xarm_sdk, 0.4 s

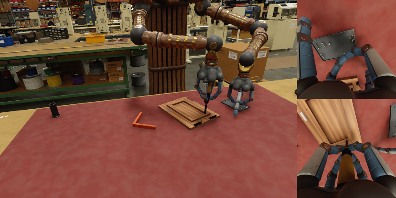R 757 -3 139, -2 -1 -100, 71 70 -3, 24, tips 0 -22 178, 24 -3 178, 3 21 177, -20 3 178. L 704 240 29, 0 0 -100, 65 76 0, 0, tips 0 8 162, 130 0 170, 0 -8 162, -126 0 171. Base. Camera 1594 -454 589, -89 13 -44, 17 98 -5
right.set_servo_cartesian([757.1, -2.9, 139.0, -178.5, -0.3, 134.4])
right.set_gripper_position(105)
right.move_thumb(0.0, -22.4, 178.4)
right.move_index(23.8, -2.6, 177.9)
right.move_middle(3.5, 21.4, 177.5)
right.move_ring(-19.8, 2.6, 177.9)
left.set_servo_cartesian([703.6, 240.3, 29.2, -179.8, 0.1, 139.8])
left.set_gripper_position(0)
left.move_thumb(0.0, 7.6, 161.7)
left.move_index(130.3, 0.4, 169.7)
left.move_middle(0.3, -7.7, 161.6)
left.move_ring(-126.5, 0.0, 171.4)
base.move(0.0, 0.0, 0.0)

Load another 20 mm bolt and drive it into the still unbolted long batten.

right.set_servo_cartesian([756.9, -3.1, 131.7, -178.6, -0.1, 134.4])
right.set_gripper_position(39)
right.move_thumb(1.0, 4.7, 161.3)
right.move_index(-14.2, 3.3, 151.9)
right.move_middle(-2.6, -14.6, 152.4)
right.move_ring(16.4, -4.0, 151.9)
left.set_servo_cartesian([704.2, 239.9, 40.7, -179.7, 0.0, 139.7])
left.move_thumb(0.0, 5.9, 160.5)
left.move_index(123.7, 0.4, 173.4)
left.move_middle(0.3, -4.6, 159.6)
left.move_ring(-124.1, 0.0, 173.2)
base.move(0.0, 0.1, 0.0)
